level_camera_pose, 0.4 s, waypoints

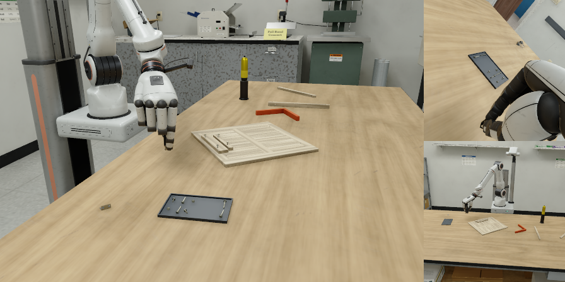R -123 331 902, 2 99 -11, 23 -11 -97, 0, tips 22 58 176, 24 75 178, 9 64 89, -15 61 79, -31 60 72. Base. Camera 1167, 0 34 94, 100 1 0
R469583476502599489523489403000t500500500i500500500m500500500r500500500l500500500 B500500500

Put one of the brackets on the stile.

R482582494502600491523490403000t501506498i501494498l501499500
